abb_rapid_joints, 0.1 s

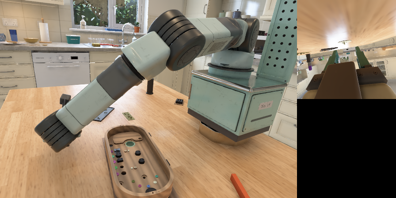R joints -20 89 -35 58 -25 59 -55, 579 -180 39, -8 -86 -50, 100 -9 0, 56. Camera 606 414 370, -47 -81 -35, -87 48 7
MoveAbsJ [-20.4,89.1,-35.1,57.8,-24.8,58.7,-54.9], vmax, fine, tool0;
g_MoveTo 55.8;

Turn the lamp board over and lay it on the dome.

MoveAbsJ [-20.1,90.5,-35.0,56.5,-24.8,58.6,-54.5], vmax, fine, tool0;
